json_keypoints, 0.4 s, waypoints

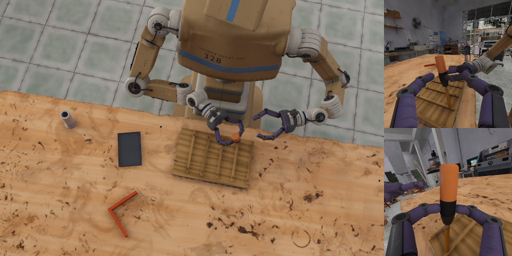R 387 83 143, 63 78 0, 75 -60 -28, 23, tips 0 -20 129, 0 20 130. L 337 151 190, 36 -93 0, -93 -36 0, 55, tips 0 36 146, 0 -35 147. Base. Camera 995 -35 1742, -37 -4 -93, -16 99 2
{"right": {"points": [312.0, -10.4, 142.3, 371.0, 96.1, 148.8, 403.4, 70.0, 136.7], "thumb": [0.0, -20.3, 129.3], "index": [0.0, 19.6, 129.6]}, "left": {"points": [293.9, 262.9, 189.5, 302.1, 137.5, 189.6, 372.0, 164.4, 189.5], "thumb": [0.0, 36.1, 145.9], "index": [0.0, -35.4, 146.6]}, "base": [0.0, 0.0, 0.000]}

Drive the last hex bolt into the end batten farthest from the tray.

{"right": {"points": [322.3, -19.8, 140.9, 388.2, 81.3, 146.7, 408.4, 64.8, 135.2], "thumb": [0.0, -7.6, 123.0], "index": [0.0, -1.1, 118.1]}, "left": {"points": [293.9, 263.0, 189.9, 301.8, 137.5, 190.0, 372.2, 164.6, 189.9], "thumb": [0.0, 36.4, 145.9], "index": [0.0, -35.7, 146.7]}, "base": [0.1, 0.1, 0.000]}
